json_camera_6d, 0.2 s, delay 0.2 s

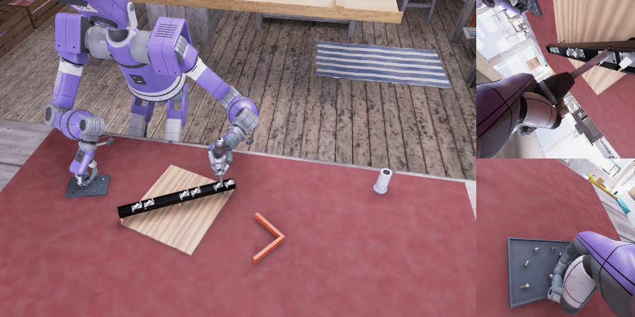R -554 87 1461, 5 67 74, -55 63 -54, 0, tips 17 39 105, 19 52 107, 7 43 66, -10 41 59. L -53 50 1255, 9 83 -55, 98 -16 -7, 0, tips 37 -65 102, 20 -35 72, 5 -34 70, -9 -30 66. Base. Camera 1082, -1 -72 -70
{"right": {"position": [-0.554, 0.087, 1.461], "rotation": [0.831, 0.382, -0.404, -0.554, 0.632, -0.543], "gripper": 0.000, "thumb": [0.017, 0.039, 0.105], "index": [0.019, 0.052, 0.107], "middle": [0.007, 0.043, 0.066], "ring": [-0.010, 0.041, 0.059]}, "left": {"position": [-0.053, 0.050, 1.255], "rotation": [0.149, 0.539, 0.829, 0.985, -0.158, -0.074], "gripper": 0.000, "thumb": [0.037, -0.065, 0.102], "index": [0.020, -0.035, 0.072], "middle": [0.005, -0.034, 0.070], "ring": [-0.009, -0.030, 0.066]}, "base": [0.000, 0.000, 0.000]}

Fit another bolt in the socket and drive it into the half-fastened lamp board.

{"right": {"position": [-0.556, 0.074, 1.450], "rotation": [0.831, 0.382, -0.403, -0.554, 0.632, -0.543], "gripper": 0.000, "thumb": [0.018, 0.041, 0.105], "index": [0.020, 0.049, 0.106], "middle": [0.007, 0.044, 0.064], "ring": [-0.010, 0.041, 0.058]}, "left": {"position": [-0.053, 0.052, 1.255], "rotation": [0.155, 0.549, 0.821, 0.984, -0.162, -0.078], "gripper": 0.000, "thumb": [0.035, -0.073, 0.097], "index": [0.022, -0.043, 0.055], "middle": [0.006, -0.042, 0.056], "ring": [-0.009, -0.042, 0.050]}, "base": [0.000, 0.000, 0.000]}
